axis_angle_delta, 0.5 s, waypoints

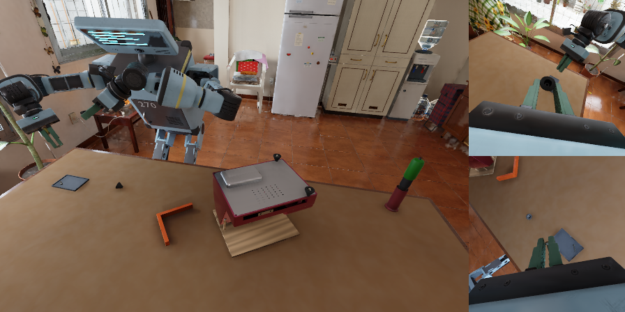R 540 -188 194, 15 54 -83, 80 -56 -21, 8. L 549 8 343, 26 -78 -57, -95 -31 0, 28. Base. Camera 1137 600 649, -82 -15 -55, -20 98 3

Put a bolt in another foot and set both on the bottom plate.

right position: 0.5 6.4 13.4; rotation: 0.83 -0.34 0.44 34.1; gripper: 0.0
left position: 0.0 0.0 0.0; gripper: 0.0
base: 0.0 0.0 0.0
